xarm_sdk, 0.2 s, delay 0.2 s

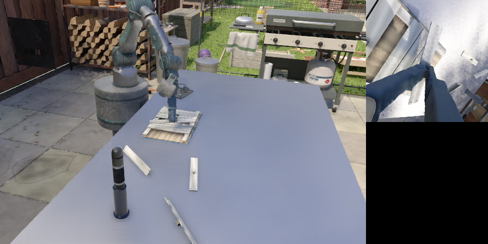R 501 -533 73, 19 -43 -88, 34 -82 47, 6. Base. Camera 832 -1678 668, -21 86 -45, 97 26 4
arm.set_servo_cartesian([500.7, -532.8, 72.8, 152.2, -0.5, 22.6])
arm.set_gripper_position(59)
base.move(0.0, 0.0, 0.0)

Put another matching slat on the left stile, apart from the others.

arm.set_servo_cartesian([485.4, -584.2, 58.8, 151.2, 0.2, 6.2])
arm.set_gripper_position(36)
base.move(0.0, 0.1, 0.0)
